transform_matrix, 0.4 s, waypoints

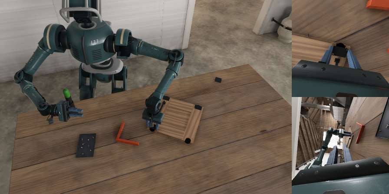R 443 33 907, 0 100 0, 35 0 -94, 18. L 401 432 798, -2 1 -100, -24 -97 0, 46. Base. Camera 1144 486 1847, -68 -9 -73, -13 99 0
right matrix: 0.936 0.351 -0.003 0.443 0.003 0.000 1.000 0.033 0.351 -0.936 -0.001 0.907; gripper: 0.018
left matrix: 0.971 -0.239 -0.020 0.401 -0.239 -0.971 0.006 0.432 -0.021 -0.001 -1.000 0.798; gripper: 0.046
base: 0.000 0.000 0.000

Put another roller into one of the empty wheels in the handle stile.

left matrix: 0.971 -0.239 -0.019 0.400 -0.239 -0.971 0.007 0.433 -0.020 -0.002 -1.000 0.794; gripper: 0.034
